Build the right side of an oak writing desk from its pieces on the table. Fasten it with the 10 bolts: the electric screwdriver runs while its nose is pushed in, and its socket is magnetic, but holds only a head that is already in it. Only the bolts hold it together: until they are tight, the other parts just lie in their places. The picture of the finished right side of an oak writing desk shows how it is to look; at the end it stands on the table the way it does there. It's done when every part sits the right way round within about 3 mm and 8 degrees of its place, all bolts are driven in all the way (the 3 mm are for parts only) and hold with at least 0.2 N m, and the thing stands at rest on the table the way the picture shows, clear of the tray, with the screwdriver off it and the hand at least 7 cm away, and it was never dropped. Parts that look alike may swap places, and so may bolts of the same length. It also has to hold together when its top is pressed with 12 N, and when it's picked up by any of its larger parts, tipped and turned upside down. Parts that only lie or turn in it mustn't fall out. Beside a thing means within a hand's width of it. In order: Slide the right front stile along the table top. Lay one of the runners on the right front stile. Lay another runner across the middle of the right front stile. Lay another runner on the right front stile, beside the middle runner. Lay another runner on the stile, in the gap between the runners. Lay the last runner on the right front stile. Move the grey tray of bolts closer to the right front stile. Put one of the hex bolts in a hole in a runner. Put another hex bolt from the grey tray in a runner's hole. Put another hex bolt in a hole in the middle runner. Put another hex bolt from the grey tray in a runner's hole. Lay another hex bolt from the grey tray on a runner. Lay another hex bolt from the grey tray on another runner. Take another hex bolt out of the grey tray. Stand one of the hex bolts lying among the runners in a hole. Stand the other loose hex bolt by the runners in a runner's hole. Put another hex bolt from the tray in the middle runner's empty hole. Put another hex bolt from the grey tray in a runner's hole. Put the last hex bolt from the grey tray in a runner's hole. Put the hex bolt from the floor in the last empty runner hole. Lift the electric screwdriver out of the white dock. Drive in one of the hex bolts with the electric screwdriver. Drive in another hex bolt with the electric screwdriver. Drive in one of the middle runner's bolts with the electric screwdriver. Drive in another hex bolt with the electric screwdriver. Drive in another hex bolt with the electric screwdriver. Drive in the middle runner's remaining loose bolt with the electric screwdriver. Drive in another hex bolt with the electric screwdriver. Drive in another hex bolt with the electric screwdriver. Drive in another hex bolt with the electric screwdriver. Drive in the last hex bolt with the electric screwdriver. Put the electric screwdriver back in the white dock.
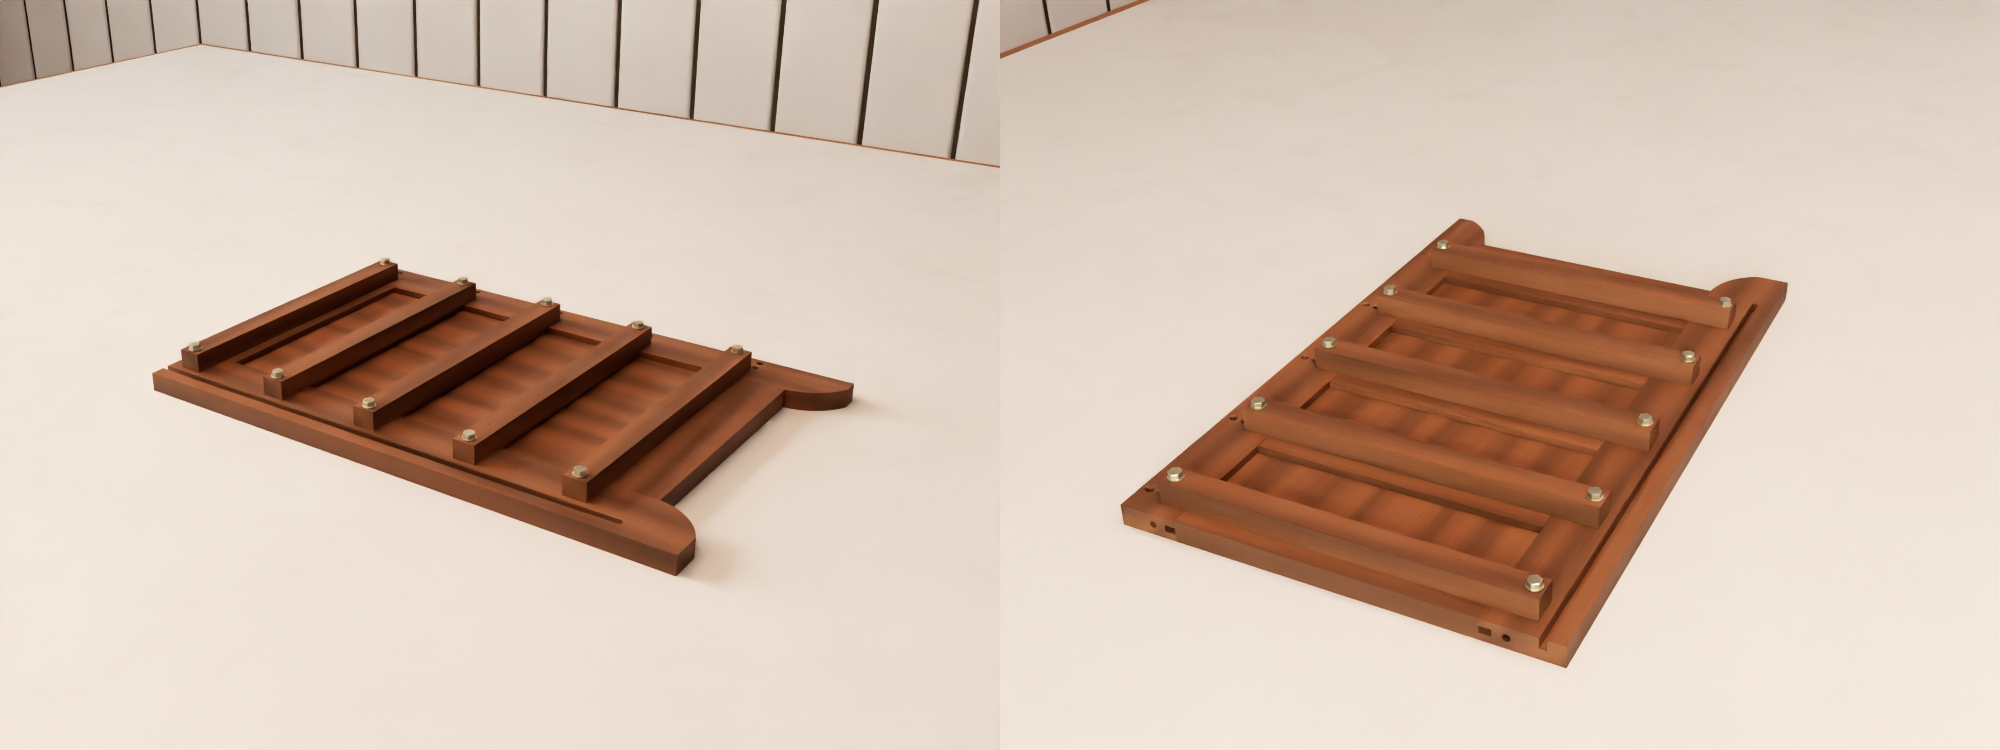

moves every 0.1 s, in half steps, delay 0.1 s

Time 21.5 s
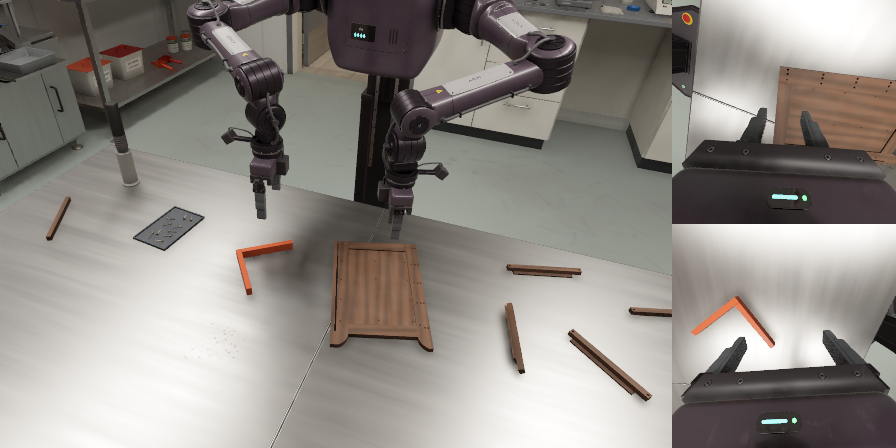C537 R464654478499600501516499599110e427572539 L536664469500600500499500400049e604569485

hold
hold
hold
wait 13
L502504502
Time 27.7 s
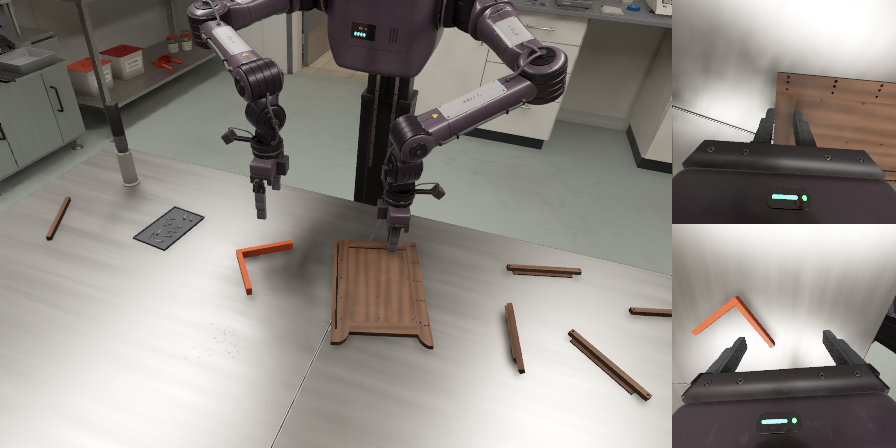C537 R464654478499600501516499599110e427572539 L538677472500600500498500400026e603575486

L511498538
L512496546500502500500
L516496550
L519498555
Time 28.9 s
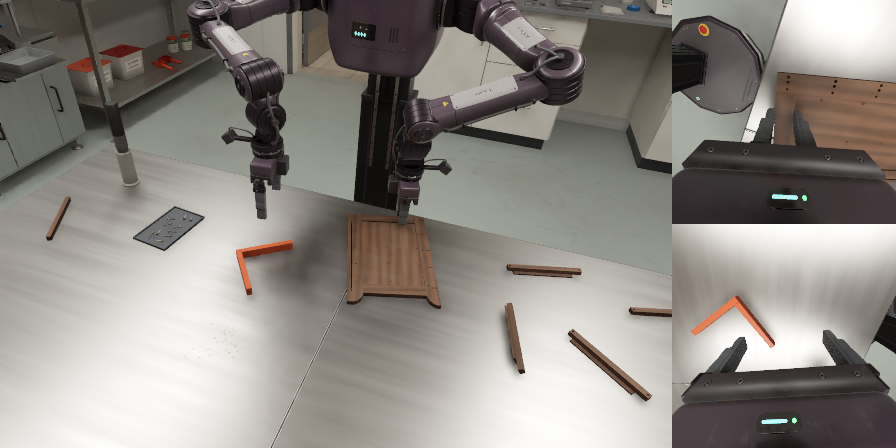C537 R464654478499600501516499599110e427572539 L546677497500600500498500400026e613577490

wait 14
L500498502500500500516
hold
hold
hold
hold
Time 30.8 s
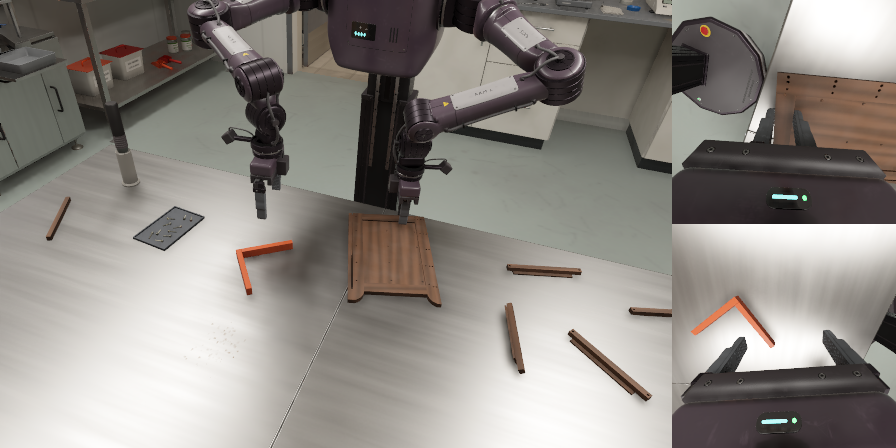C537 R464654478499600501516499599110e427572539 L547677498500600500498500400026e614577490

hold
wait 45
L500496502
L500492500
L502486500
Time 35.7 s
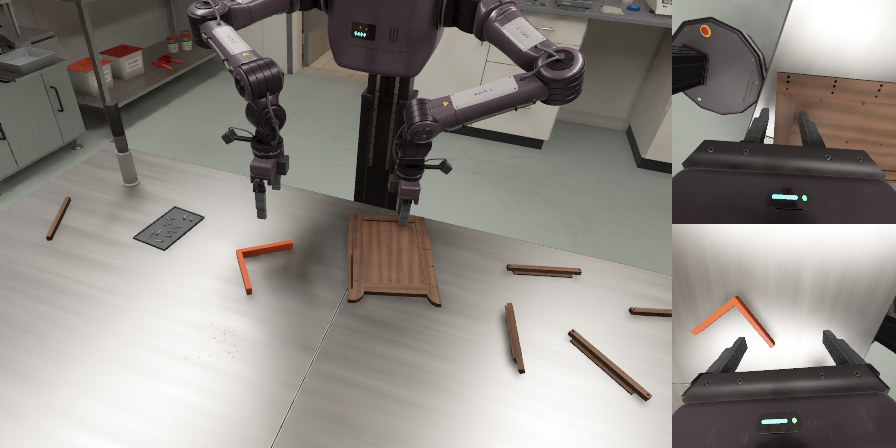C537 R464654478499600501516499599110e427572539 L547677498500600500498500400042e614577490

L508478499
L515474494500500500508
L526472485
L543474477
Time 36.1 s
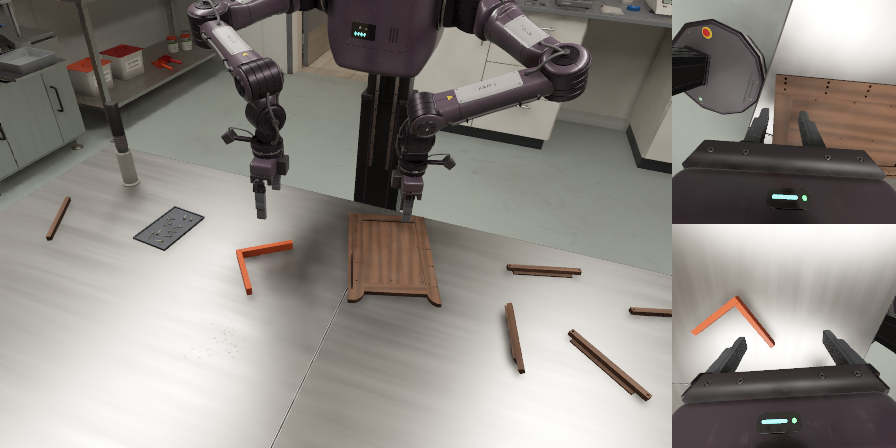C537 R464654478499600501516499599110e427572539 L548673497500600500498500400042e616574491

L562480467
L576488459e560472536
L580492456
L580492456
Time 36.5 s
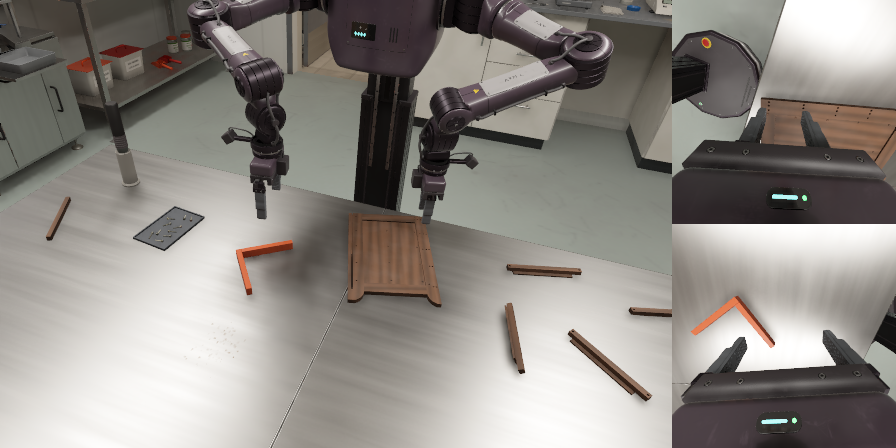C537 R464654478499600501516499599110e427572539 L563668488500600500498500400050e632568500

L578492455
L578492455
L578492455
L580492454
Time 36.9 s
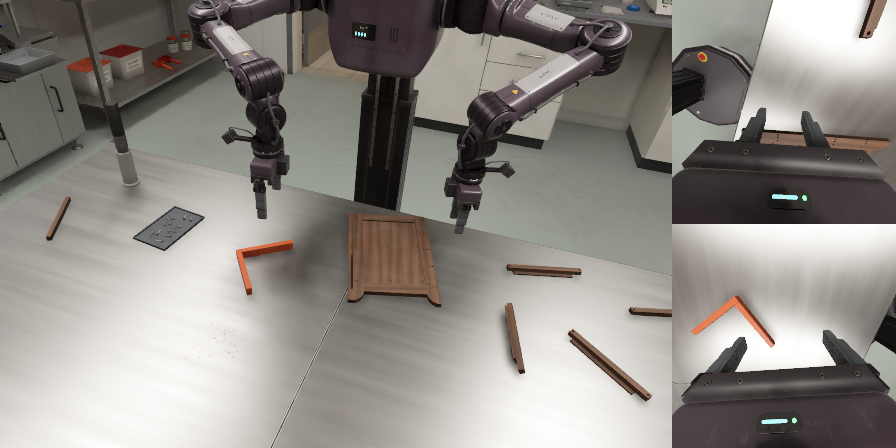C537 R464654478499600501516499599110e427572539 L579667480499600501498501400050e640566508

L583492452
L583492452
L582492454
L582492456
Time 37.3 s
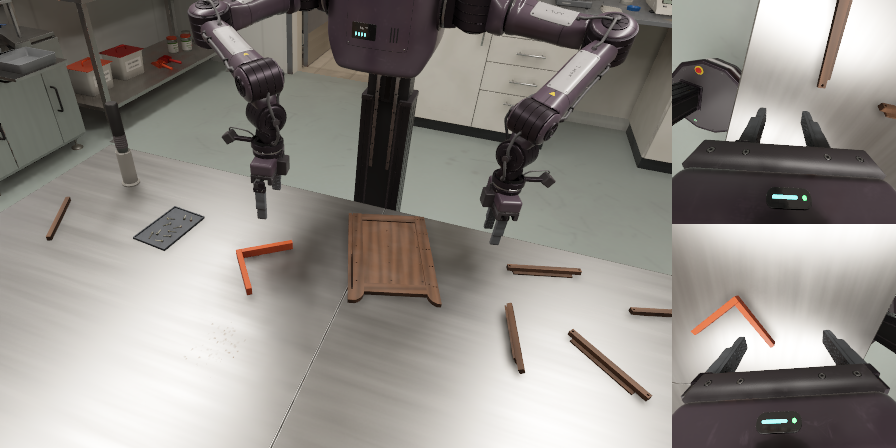C537 R464654478499600501516499599110e427572539 L597666469499600501498501400050e645564515

L580492456
L574492459
L563492465
L548492474
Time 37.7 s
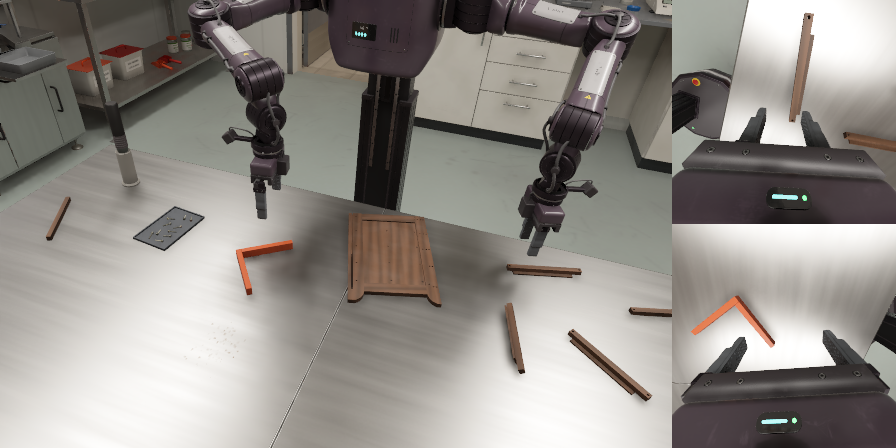C537 R464654478499600501516499599110e427572539 L615664458499600501498501400050e647563517

L530494484e495494491
L517496492
hold
L502498502
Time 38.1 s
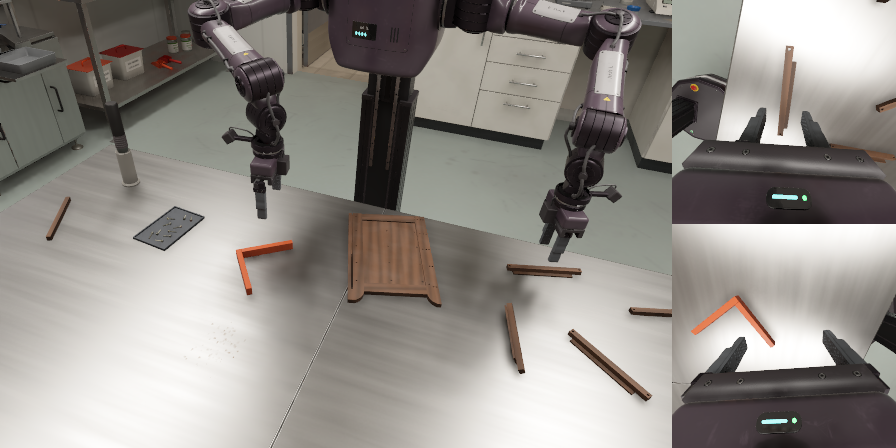C537 R464654478499600501516499599110e427572539 L623663454499600500498500400050e647563517

hold
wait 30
L500498504500498500488
L500502504
L500508504500500500500
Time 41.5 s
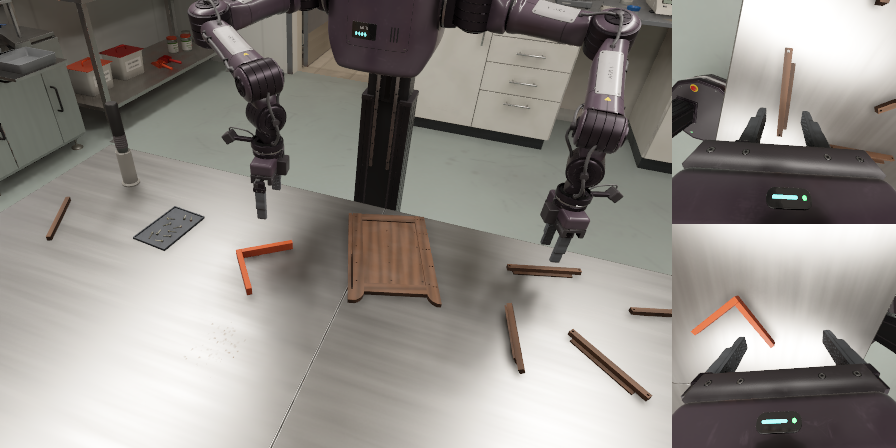C537 R464654478499600501516499599110e427572539 L623664454499600500498500400050e647563517

L501522504500502500500
L503534504
L503540504498502498500
L501538504
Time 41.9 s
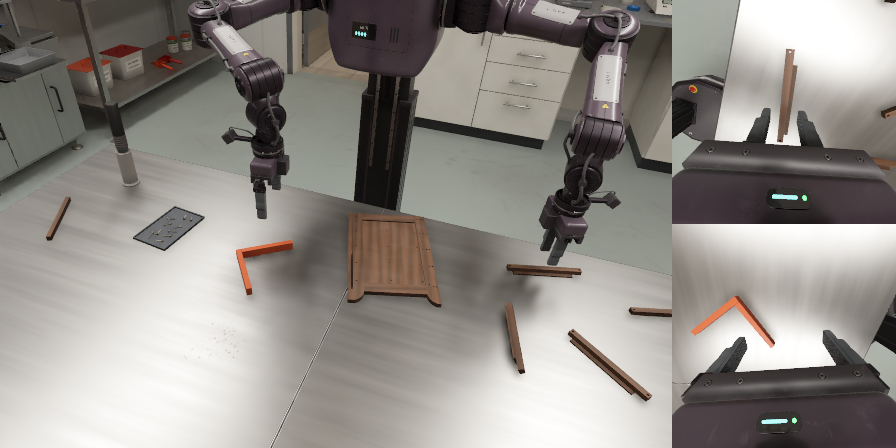C537 R464654478499600501516499599110e427572539 L624669454499600501498501400038e646564516

L501530506500502500500
L500522504
L498514502
L498508502
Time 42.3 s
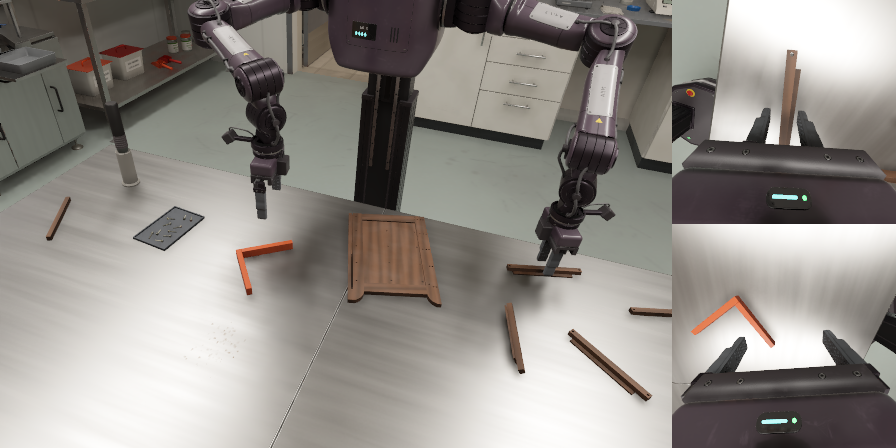C537 R464654478499600501516499599110e427572539 L624676455500600501496501400038e644566514

L500502502
hold
L500498502498500500462
hold
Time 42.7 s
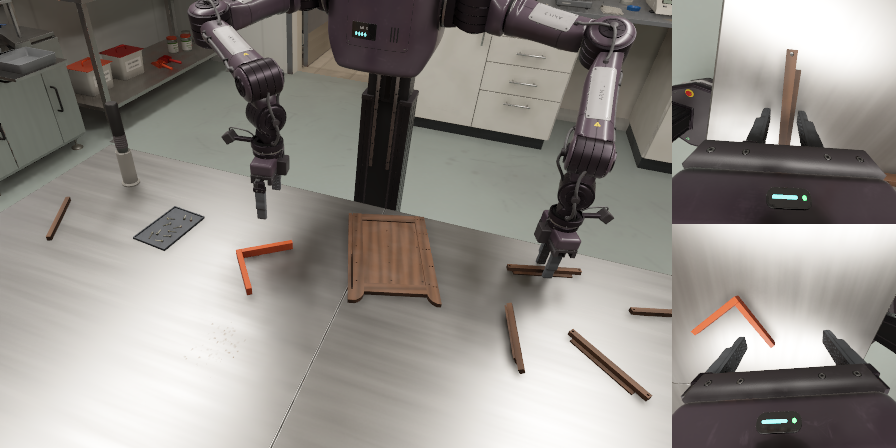C537 R464654478499600501516499599110e427572539 L624677455500600501496501400038e644566513

hold
hold
hold
hold
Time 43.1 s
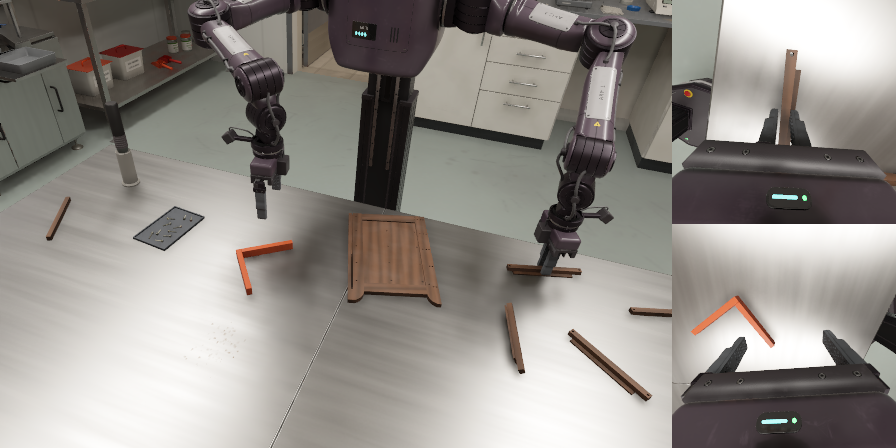C537 R464654478499600501516499599110e427572539 L624678454500600500496500400012e644566513

hold
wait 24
L498492502
L498488504
L494480501500504500500
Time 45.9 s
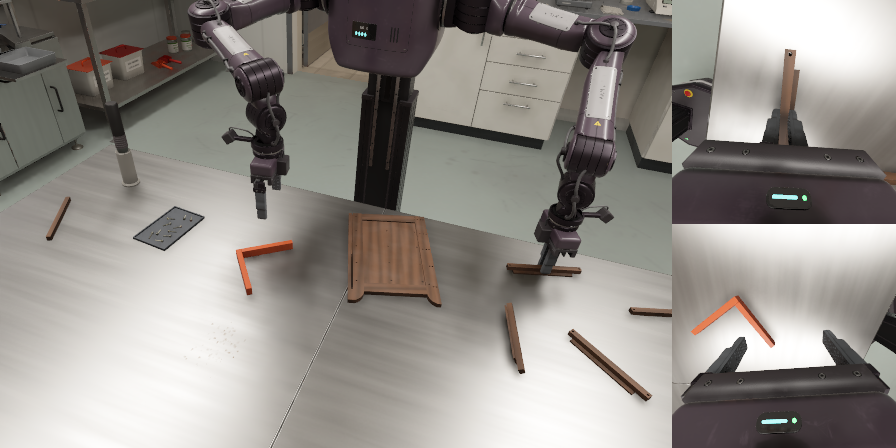C537 R464654478499600501516499599110e427572539 L624677454500600500496500400011e644566513

L488472499500512500500
L474470497500526500500
L456472495500542500500
L438478492502560500500
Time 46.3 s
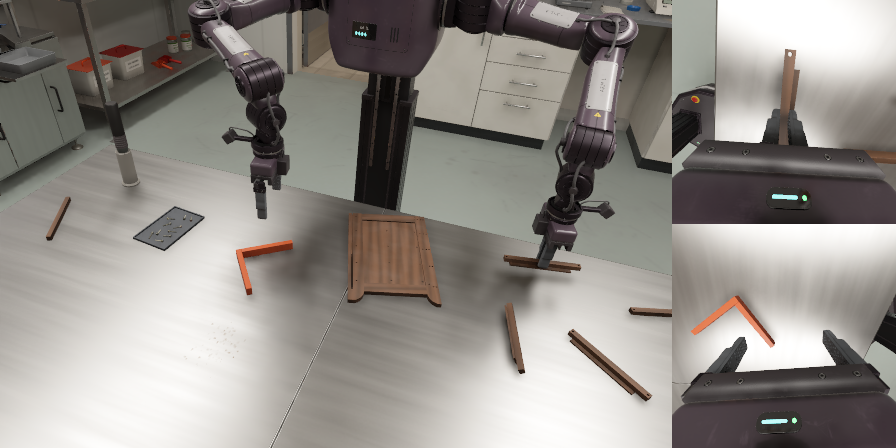C537 R464654478499600501516499599110e427572539 L620672454500600500482500402011e645565514

L425486489500574500500e467494458
L415490487500582500500
L413492487500586500500
L415494489500586500500
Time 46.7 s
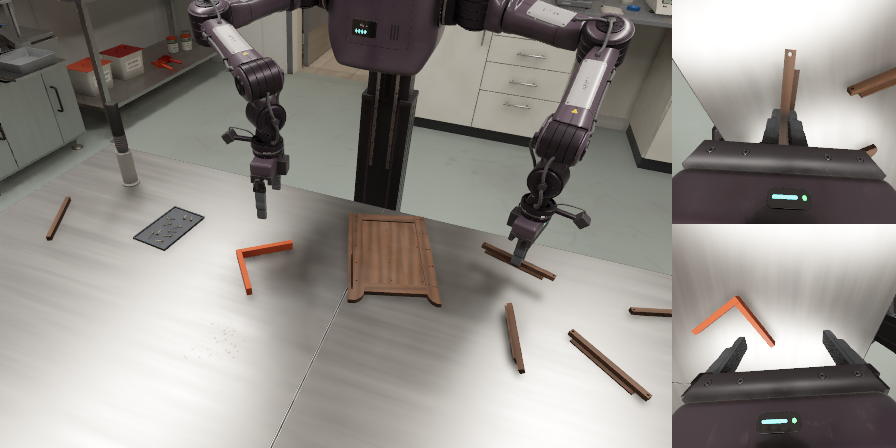C537 R464654478499600501516499599110e428571539 L603669451500600501431500428011e639564507

L415492489500586500500e449494453
L414492491500588500500
L413490489500588502500
L413492489500586502500
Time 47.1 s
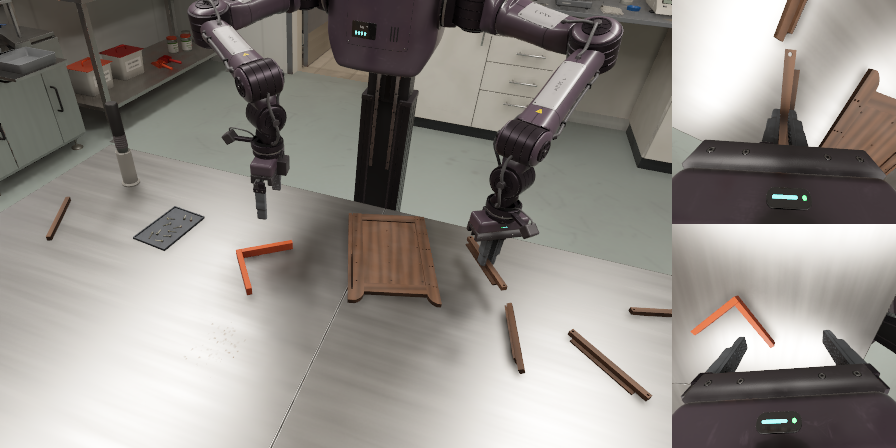C537 R464654478499600501516499599110e427572539 L584668448500600501401500487011e629563497

L413494487500586500500
L413496489500588500500e423488458
L413496489500588502500
L415492487500586502500
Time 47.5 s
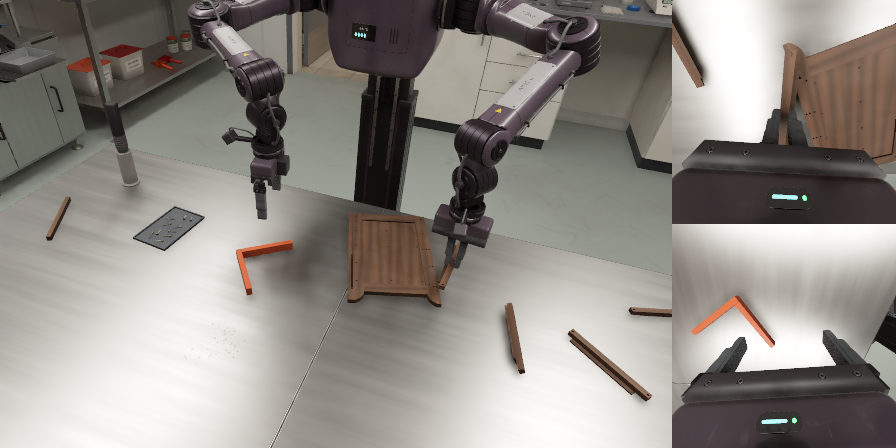C537 R464655478499600501516499599110e427573539 L563667444500600501419499558011e611561487

L415490487500586502500
L417494488498586500500
L419494488498582500500
L431502489500570502500
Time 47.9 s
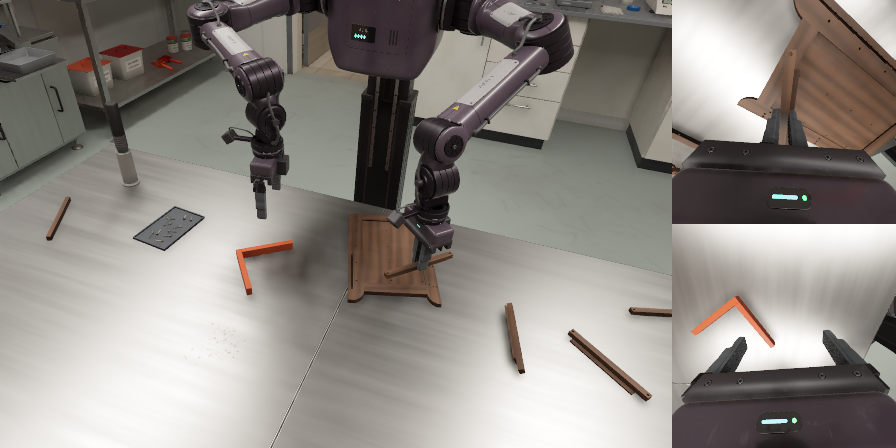C537 R464654478499600501516499599110e427573539 L546666441500600501464499593011e598559483

L445510491500556502500
L464516496500538500500
L482518500500520500500
L494516501
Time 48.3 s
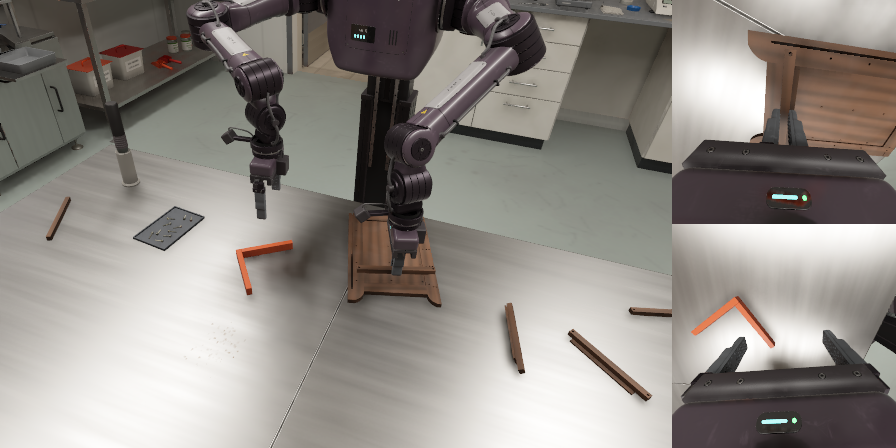C537 R464654478499600501516499599110e427573539 L535669439500600501500499600011e584559482

L500512502e490522501
L502506502
L502504502500500500500
hold
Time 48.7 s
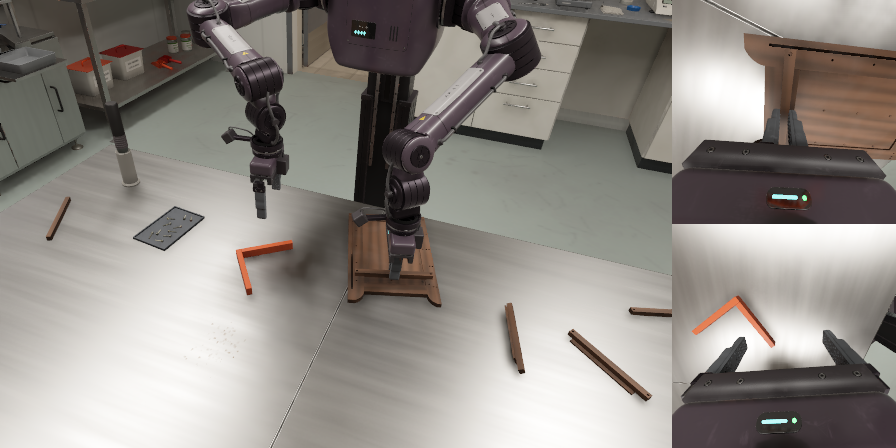C537 R464654478499600501516499599110e427571539 L535671439500600502502498600011e583562482

hold
hold
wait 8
L501498504
hold
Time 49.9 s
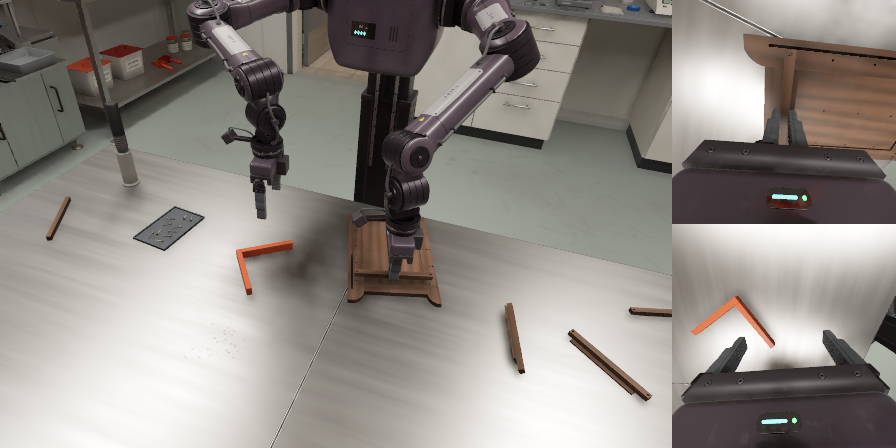C537 R464654478499600501516499599110e427571539 L535672439500600502502498600011e582563482

L502500502
L502504502
L502510502498502500500
L502512502
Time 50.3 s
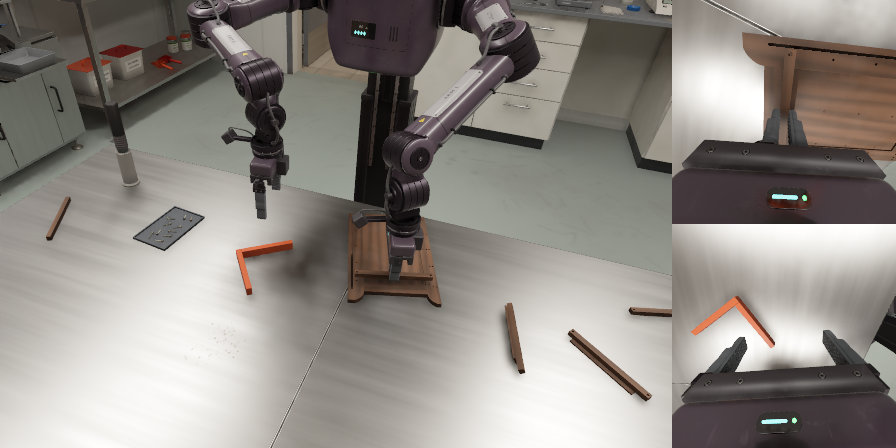C537 R464654478499600501516499599110e427571539 L535672439500600501502499600011e582563482

L502512502
L502510502
L500506502
L500504502
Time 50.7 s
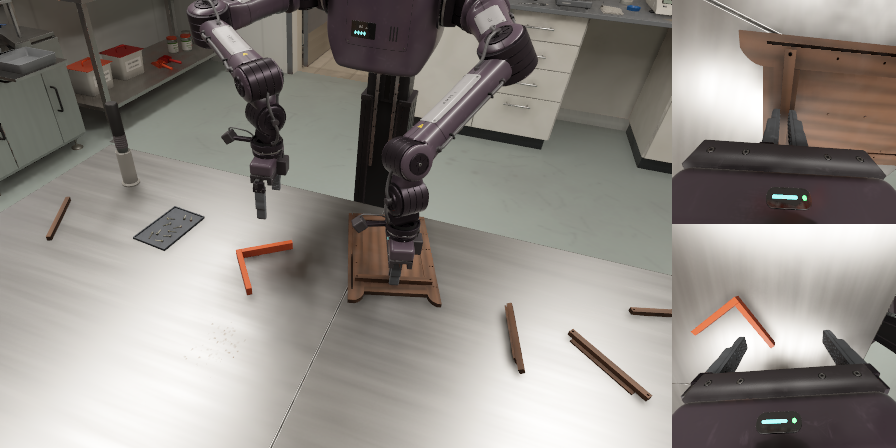C537 R464654478499600501516499599110e427571539 L535675439500600501503499600011e582565482

L502504502
hold
hold
hold
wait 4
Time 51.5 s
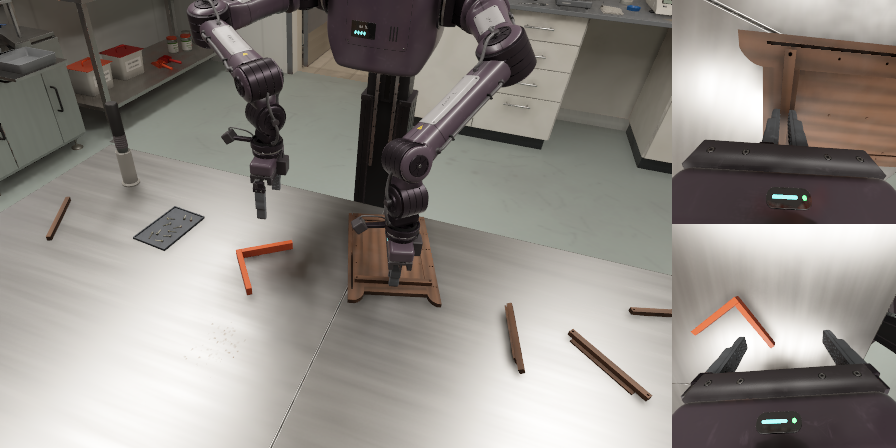C537 R464654478499600501516499599110e427571539 L535676439500600501503499600011e581565482

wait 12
L501502504
L503502504
hold
hold
L503502504
L505502507
hold
L503504506
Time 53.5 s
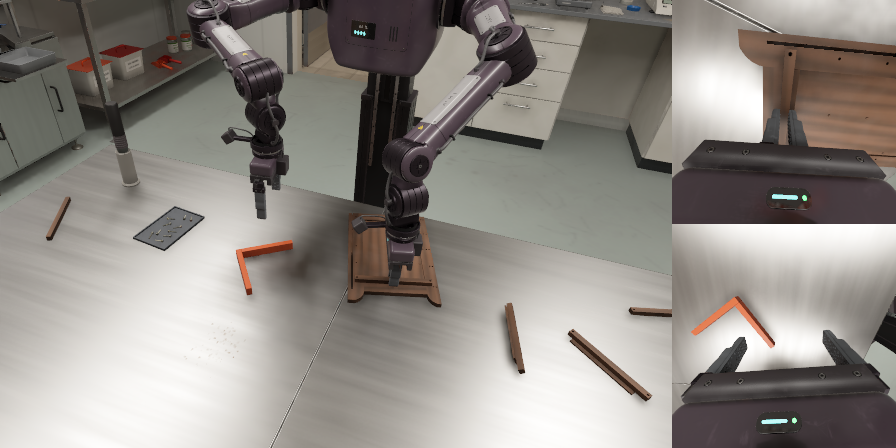C537 R464654478499600501516499599110e427571539 L535676439500600500503500600011e582565482

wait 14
L505504507502500500514
L505504507502500500513
hold
L501502504500500500500
